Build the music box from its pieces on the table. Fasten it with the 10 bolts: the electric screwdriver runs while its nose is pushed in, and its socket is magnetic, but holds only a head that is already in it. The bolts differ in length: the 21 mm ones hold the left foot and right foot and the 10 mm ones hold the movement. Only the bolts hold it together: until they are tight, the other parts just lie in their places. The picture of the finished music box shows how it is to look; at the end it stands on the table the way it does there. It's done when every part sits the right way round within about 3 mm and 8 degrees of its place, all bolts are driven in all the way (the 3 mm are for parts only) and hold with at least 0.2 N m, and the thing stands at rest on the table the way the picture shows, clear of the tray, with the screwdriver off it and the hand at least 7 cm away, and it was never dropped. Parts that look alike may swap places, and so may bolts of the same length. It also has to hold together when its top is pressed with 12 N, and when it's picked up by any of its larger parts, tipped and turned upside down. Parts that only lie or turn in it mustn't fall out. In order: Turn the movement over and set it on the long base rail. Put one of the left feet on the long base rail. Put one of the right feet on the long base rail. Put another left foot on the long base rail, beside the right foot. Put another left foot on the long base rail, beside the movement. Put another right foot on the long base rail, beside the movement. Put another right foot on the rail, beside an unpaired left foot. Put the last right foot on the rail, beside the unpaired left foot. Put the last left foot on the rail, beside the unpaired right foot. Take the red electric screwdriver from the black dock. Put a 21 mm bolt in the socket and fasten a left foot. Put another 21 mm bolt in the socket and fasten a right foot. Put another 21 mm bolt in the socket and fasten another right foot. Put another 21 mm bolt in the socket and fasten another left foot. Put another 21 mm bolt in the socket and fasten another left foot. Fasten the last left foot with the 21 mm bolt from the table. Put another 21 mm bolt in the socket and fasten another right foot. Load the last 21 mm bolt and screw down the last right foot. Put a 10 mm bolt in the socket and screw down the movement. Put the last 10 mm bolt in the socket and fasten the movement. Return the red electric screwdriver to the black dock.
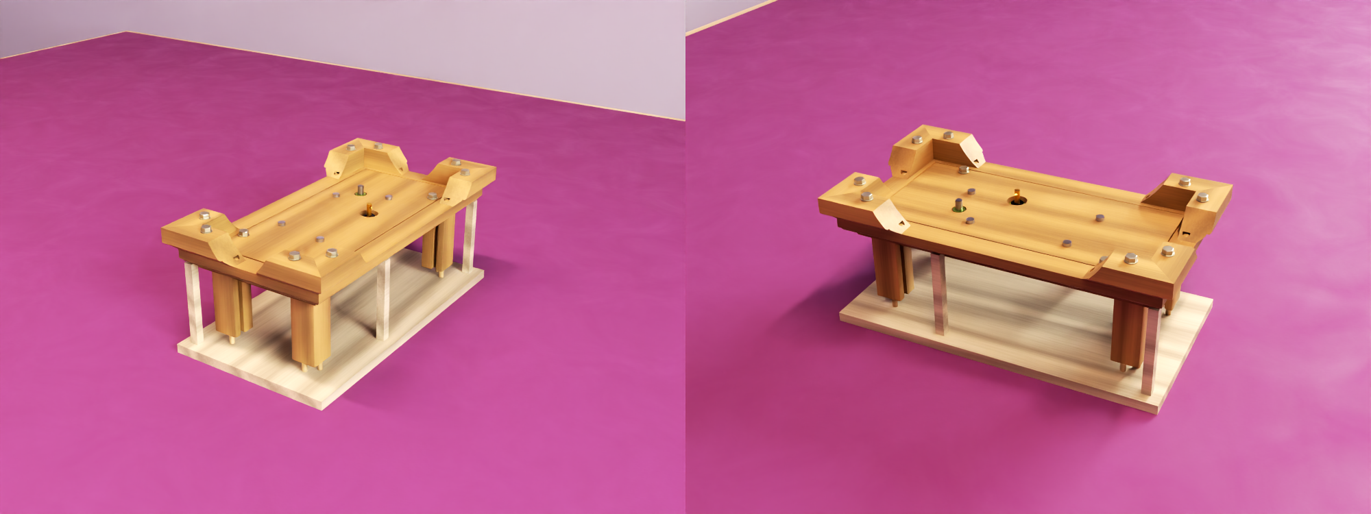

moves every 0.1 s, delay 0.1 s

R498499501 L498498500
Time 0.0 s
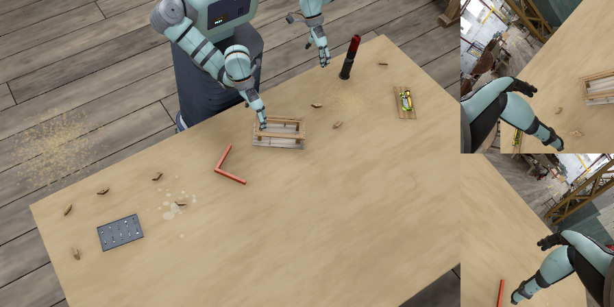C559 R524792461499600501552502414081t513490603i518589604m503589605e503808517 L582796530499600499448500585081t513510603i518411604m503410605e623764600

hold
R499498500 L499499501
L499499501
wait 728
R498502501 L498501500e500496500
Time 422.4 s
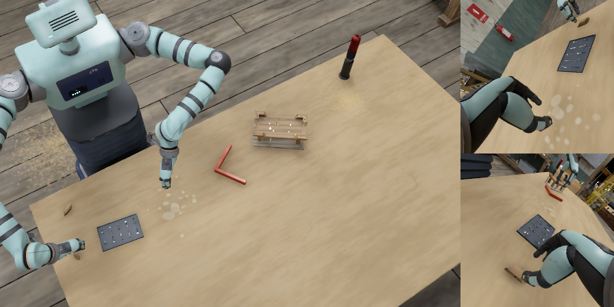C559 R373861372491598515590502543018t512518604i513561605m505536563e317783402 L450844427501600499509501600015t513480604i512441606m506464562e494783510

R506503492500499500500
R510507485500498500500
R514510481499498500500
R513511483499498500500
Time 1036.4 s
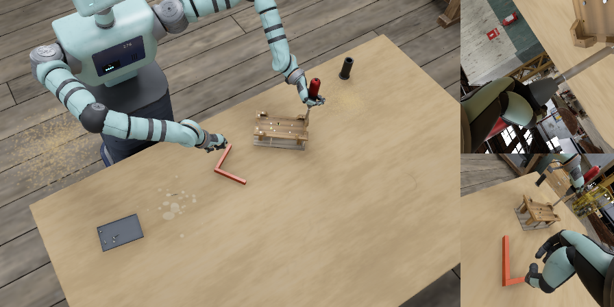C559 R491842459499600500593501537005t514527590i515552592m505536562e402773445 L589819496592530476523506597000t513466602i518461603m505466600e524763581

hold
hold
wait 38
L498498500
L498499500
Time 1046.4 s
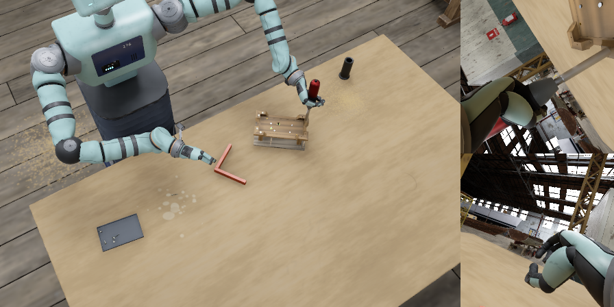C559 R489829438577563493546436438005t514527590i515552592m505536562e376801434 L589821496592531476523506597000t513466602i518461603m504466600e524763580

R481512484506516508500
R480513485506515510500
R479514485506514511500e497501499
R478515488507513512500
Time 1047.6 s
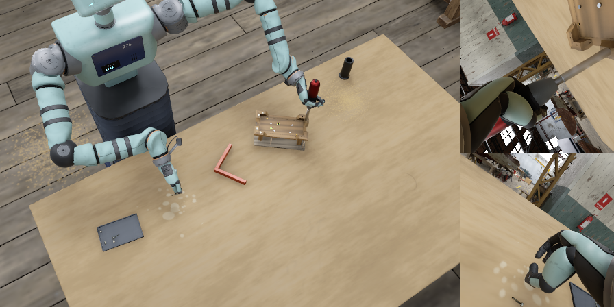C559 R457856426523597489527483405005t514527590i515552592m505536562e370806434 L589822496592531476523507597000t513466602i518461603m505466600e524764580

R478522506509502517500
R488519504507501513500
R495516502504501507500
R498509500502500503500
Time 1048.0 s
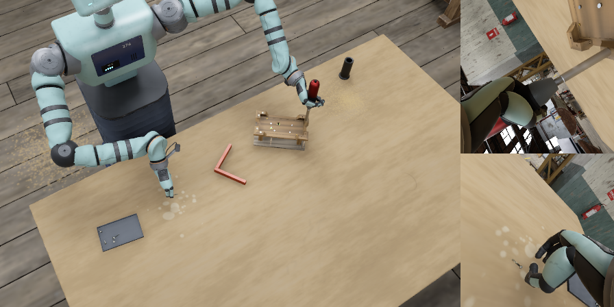C559 R449866429502600500526499403005t514527590i515552592m505536562e370807434 L589822496592531476523507597000t513466602i518461603m504466600e524763580

R499502500
hold
hold
hold
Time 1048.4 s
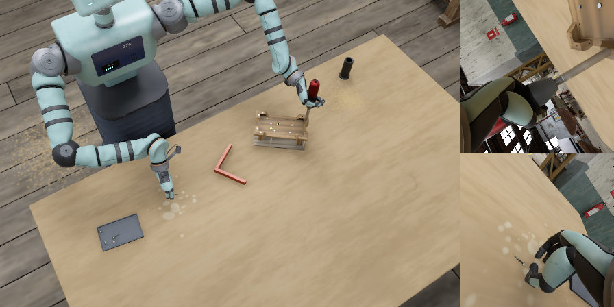C559 R449867429500600501526501404005t514527590i515552592m505536562e371808435 L588822496592531476523507597000t513466602i518461603m504466600e524763580

hold
hold
hold
hold
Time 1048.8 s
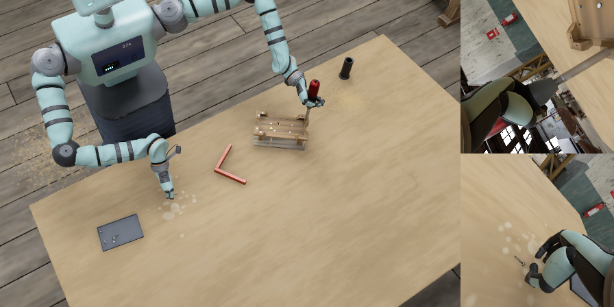C559 R449867429500600501526501404005t514527590i515552592m505536562e371808435 L589822496592531476523507597000t513466602i518461603m504466600e524763580

hold
hold
hold
L499497500
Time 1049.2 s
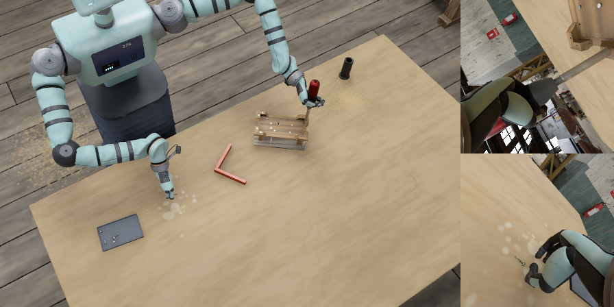C559 R449867429500600501526501404005t514527590i515552592m505536562e371808435 L589822496592531476523507597000t513466602i518461603m504466600e524763580

L497495500500500498500
L491495501500500492500
L485496501500500487500
L482496501499500486500
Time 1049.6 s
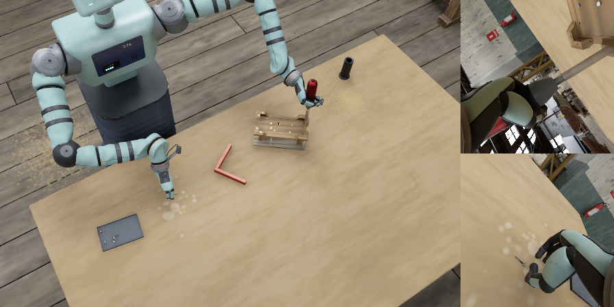C559 R449867429500600501526501404005t514527590i515552592m505536562e371808435 L587820496594524476524505597000t513466602i518461603m505466600e524763580

L482497501499500486500
L482498501500500485500
L482499500500500485500
L482501500499500486500
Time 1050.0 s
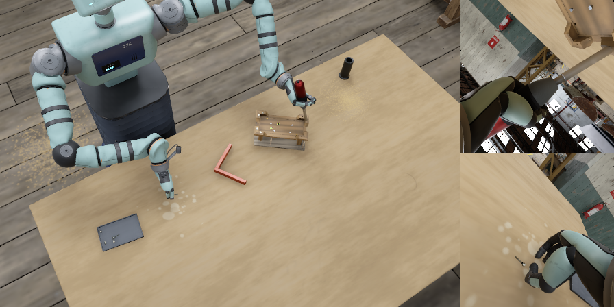C559 R449867429500600501526501404005t514527590i515552592m505536562e371808435 L579819496597503476524501597000t513466602i518461603m504466600e524765580

L484501501499500487500
L490499501500500492500
L496496500500500497500
L497494500
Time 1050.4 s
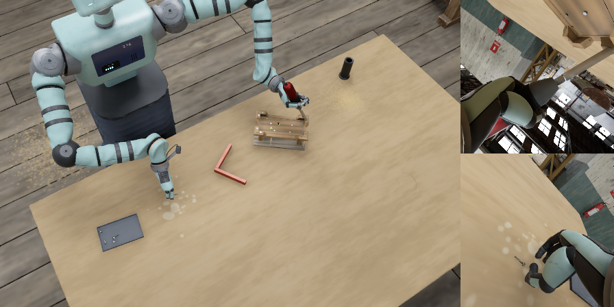C559 R449867429500600501526501404005t514527590i515552592m505536562e371808435 L574819497596488476524498597000t513466602i518461603m504466600e525768578

L496492501
L494492502
L494494502
hold
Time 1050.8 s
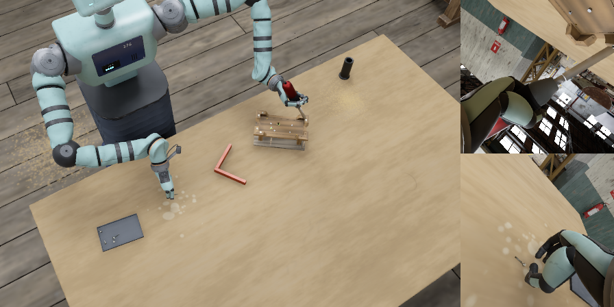C559 R449867429500600501526501404005t514527590i515552592m505536562e370808435 L573817497596488476524498597000t513466602i518461603m504466600e525767579

hold
hold
L498497501
hold
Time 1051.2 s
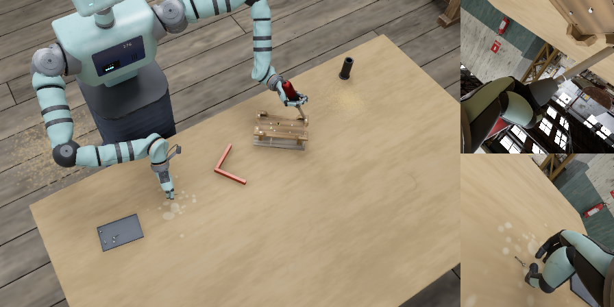C559 R449867429500600501526501404005t514527590i515552592m505536562e370808435 L573817497596488476524498597000t513466602i518461603m504466600e525767579

hold
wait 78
L498496500
L494490501500501502500
L490483501501503504500
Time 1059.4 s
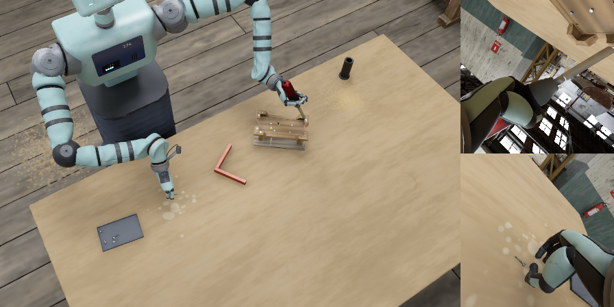C559 R449867429500600501526501404005t514527590i515552592m505536562e370808435 L572817497596488475525498597000t513466602i518461603m504466600e525767580

L487480500502507507500t494479490
L484482498502511511500
L483485495502512514500
R499500501500501500500 L483489493502513515500
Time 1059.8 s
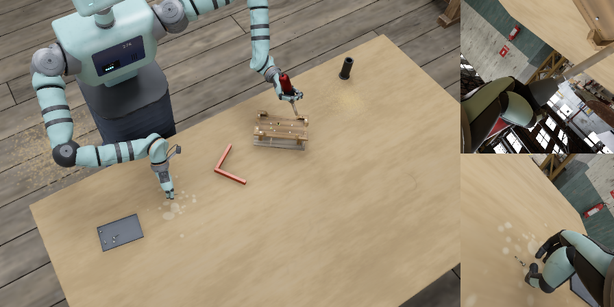C559 R449867429500600501526501404005t514527590i515552592m505536562e370808435 L566811496593501464536499593000t513466602i518461603m504466600e521761587

R502506502500502500500 L482491491503513514500
R505511503500503500500 L481493489503513514500
R504511502500503499500 L480495489502513515500
R502509502500502499500 L480496488502513515500
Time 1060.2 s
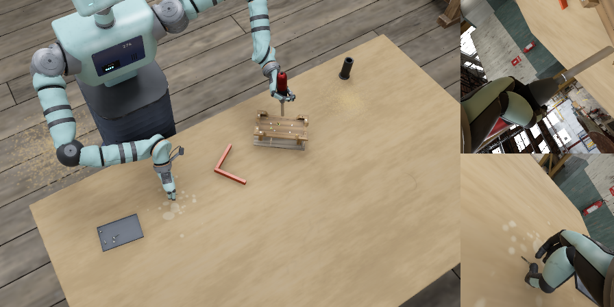C559 R451871429500600501523501403005t514527590i515552592m505536562e373810436 L558809491582521447553506585000t513466602i518461603m504466600e518758593

R500508501 L480497487503513514500
R499507501499501500500t500502500i500498500 L480498487503513514500
R498504500t500502499i500498499 L480499486503513514500
Rt501504498i501496498m500500497 L479501484503513514500
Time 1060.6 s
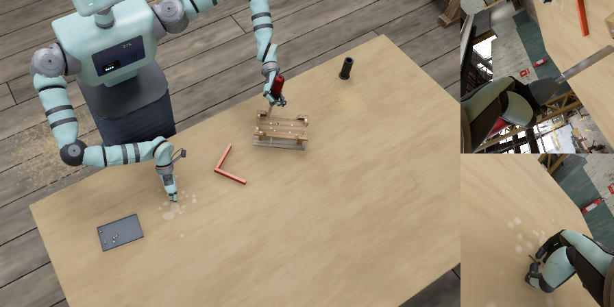C559 R451875429500600500521500402004t514528590i515551591m505536562e374813438 L550809485565539434566515574000t513466602i518461603m504466600e518758592

Rt501505498i501495498 L478502483503513515500
L478501483503513515500
R499500501t500503499i500497499m500500497 L478502483503513514500
Rt500501501i500499501 L478503482503513514500e508499473
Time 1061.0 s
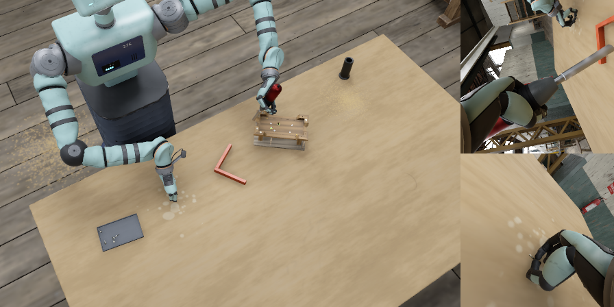C559 R451875429500600500521500402000t515532588i516547589m505536559e374813438 L540812477541553426574528561000t513466602i518461603m504466600e521759586

Rt500502500i500498500m500500497e502498499 L478504482503513514500
Rt500501500i500499501m500500497 L478503482503513514500
R498500500 L478504482503513514500
Rm500501499 L477505482503512513500
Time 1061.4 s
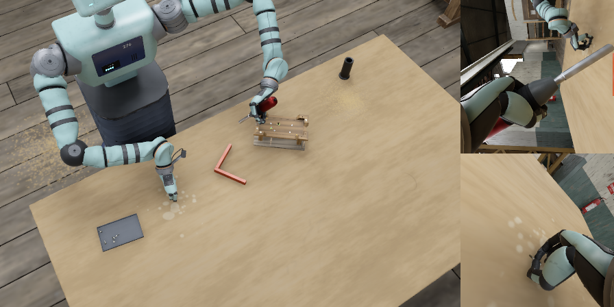C559 R451875430500600500521500402000t515534588i516546589m505537555e375812438 L530815469513562423578542547000t513466602i518461603m504466600e524759575

Rt500501500i500499501m500501501 L476505481502512513500
Rm500500501 L475505480502513514500
R499498500 L475506479503512513500
R499496500 L474506478503512513500
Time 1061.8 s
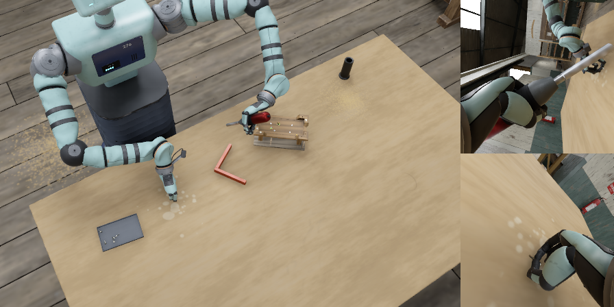C559 R451875429500600500521500402000t515533589i516545589m505537556e375812438 L519818460485565425575557534000t513466602i518461603m504466600e526763561

R498493500i500499500 L473506478502512514500e497515458
R498491501t500502500i500498500 L472505478502512513500
R499489501i500497499 L471504477502512512500
R499488501t500503499m500500499 L471504478502511512500
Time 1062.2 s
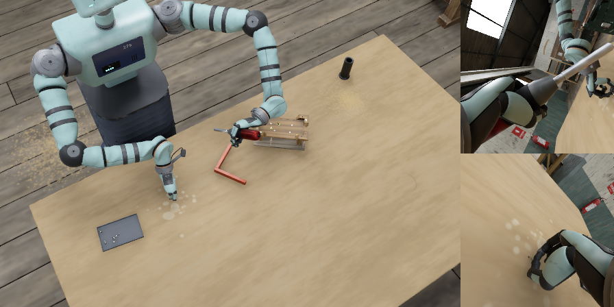C559 R451873429500600500521500402000t515534589i516545591m506537556e374812437 L507822450458561433567570523000t513466602i518461603m504466600e525769543

R499489501t500505498i501496498 L475503482502509510500
R498491501i501495498m500501498 L481501487502506507500
R498494501 L489499493501503503500
Ri501495497m500501498
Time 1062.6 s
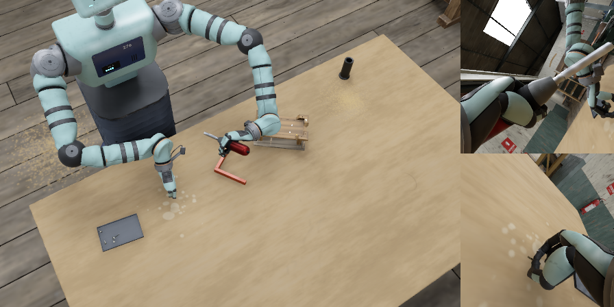C559 R451869429500600500521500402000t515534590i516545591m506537554e374810437 L497824442442556441559579517000t513466602i518461603m504466600e521777530

hold
hold
hold
hold
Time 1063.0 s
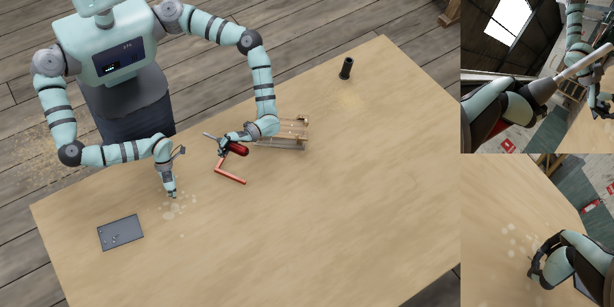C559 R451869429500600500521500402000t515534590i516545591m506538553e374810436 L496824442442556441559579517000t513466602i518461603m504466600e520778529

hold
L499497501500500499500
hold
Rt501505498
hold
R499497501500499500500
R501494506500495500500
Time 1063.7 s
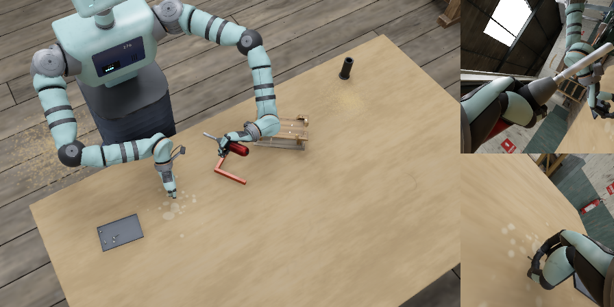C559 R451869429500600500521500402000t515534590i516545591m506538553e374810436 L497824442442556441559579517000t513466602i518461603m504466600e520778529

R504491513499490500500
R506489518498486500500
R506488521498483500500
R505488522498482501500e501491497
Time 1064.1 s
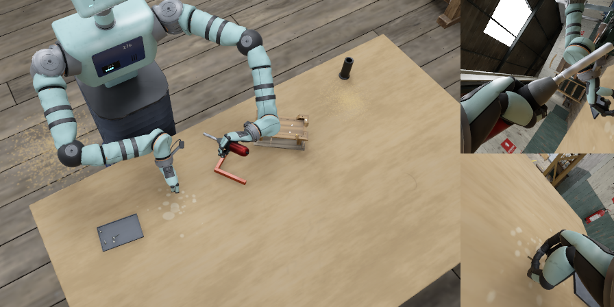C559 R453866434500600499534499406000t515534590i516545591m506538553e374809436 L497824442442556441559579517000t513466602i518461603m504466600e520778529

R503489522498482501500
R503490521498482500500
R504490520498482500500 L498498501
R504490521498482500500
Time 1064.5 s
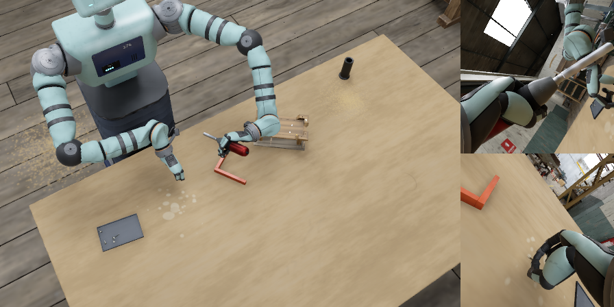C559 R456862443500600495559496419000t515534590i516545591m506538553e374806435 L497824442442556441559579516000t513466602i518461603m504466600e520778529

R503491521498481501500
R503491520498481501500e503490498
R504491520498482500500
R504491519498482500500
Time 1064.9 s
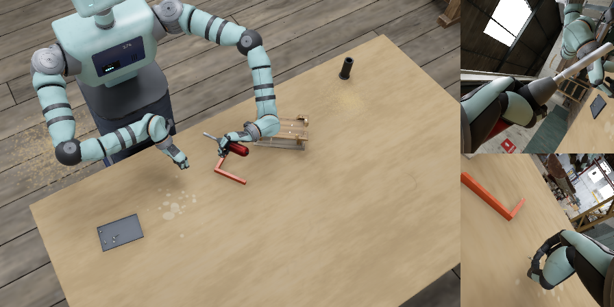C559 R458859452500600491579495440000t515534590i516545591m506538553e375802434 L497824442442556441559579517000t513466602i518461603m504466600e520778529

R503491519498482500500
R502491518498482501500
R502491518498482501500
R503490517498482500500
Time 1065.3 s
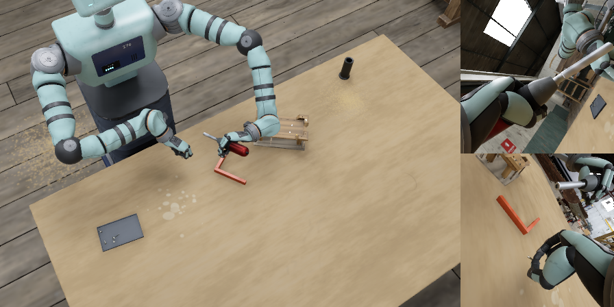C559 R460855460502599488593494464000t515534590i516545591m506538553e376799433 L497824442442556441559579517000t513466602i518461603m504466600e520778529

R503490517498481500500e504487498
R503491516498481500500
R503492515498482501500
R504492515498482501500
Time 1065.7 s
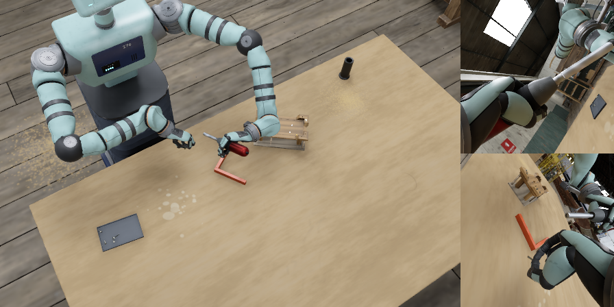C559 R462852467505599485599493492000t515534590i516545591m506538553e377794432 L497824442442556441559579516000t513466602i518461603m504466600e520778529

R504492514498482500500
R504492513498482500500
R504491512498482501500
R504491511498482501500
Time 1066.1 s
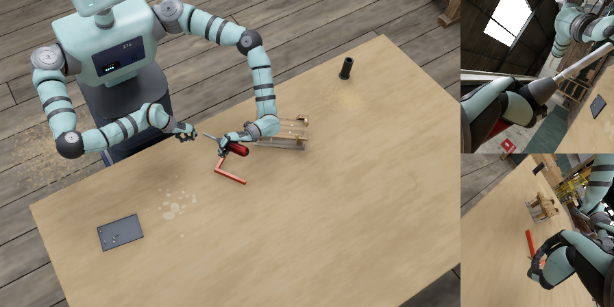C559 R465849473509598483598495520000t515534590i516545591m506538553e380789432 L497824442442556441559579517000t513466602i518461603m504466600e520778529

R505491510498482500500
R505491508498482500500
R506490505498482501500i501494496 Li497519489
R506490504498481501500
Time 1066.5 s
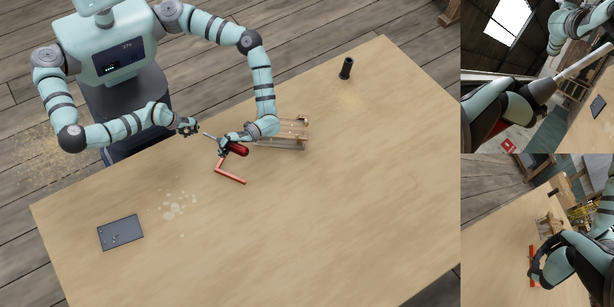C559 R468846477512598482589497546000t515534590i516545591m506538553e384782433 L497824442442556441559579517000t513466602i518461603m504466600e520778529

R507490502498481501500
R508490499498483500500 Li497519488
R509489496498485500500
R508490493499490500500
